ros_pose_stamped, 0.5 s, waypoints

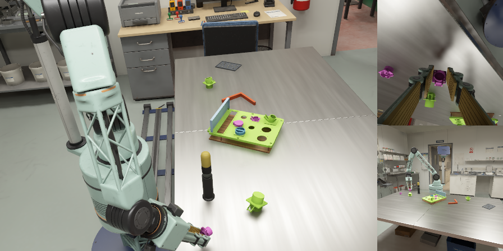R -152 -503 820, 57 -17 -81, 27 96 -1, 34. Base. Camera -683 -901 1708, 66 49 -57, 54 -84 -9
pose: {position: {x: -0.1520, y: -0.5035, z: 0.8200}, orientation: {x: 0.129, y: 0.942, z: -0.047, w: 0.306}}
gripper: {position: 0.0336}
base: {forward: 0.0000, left: 0.0000, turn_left: 0.000}

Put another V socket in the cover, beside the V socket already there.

pose: {position: {x: 0.0114, y: -0.5294, z: 0.8599}, orientation: {x: -0.108, y: 0.977, z: 0.057, w: 0.177}}
gripper: {position: 0.0249}
